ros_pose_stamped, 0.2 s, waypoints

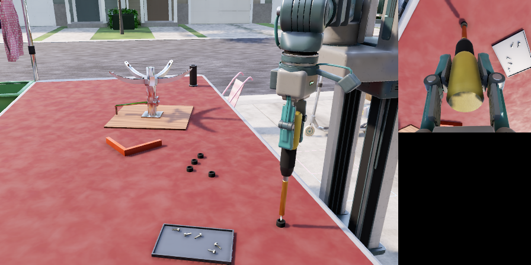R 485 586 201, 1 1 -100, 75 66 1, 34. Base. Camera 783 1169 456, -19 -91 -36, -98 20 0
pose: {position: {x: 0.4849, y: 0.5858, z: 0.2010}, orientation: {x: 0.412, y: 0.911, z: 0.007, w: 0.002}}
gripper: {position: 0.0343}
base: {forward: 0.0000, left: 0.0000, turn_left: 0.000}

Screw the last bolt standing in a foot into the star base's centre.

pose: {position: {x: 0.4849, y: 0.5858, z: 0.2220}, orientation: {x: 0.412, y: 0.911, z: 0.007, w: 0.002}}
gripper: {position: 0.0202}
